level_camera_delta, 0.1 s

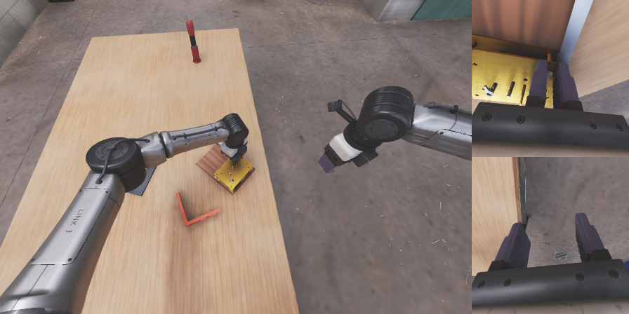R 261 425 217, 0 100 0, 90 0 43, 60. L -6 648 355, 0 100 0, 63 0 77, 12. Base. Head 2 62. Camera 707, 0 88 47, 100 0 0

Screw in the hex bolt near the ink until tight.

R500500500500500500500 L500500500500441500500 B500500500 E499500
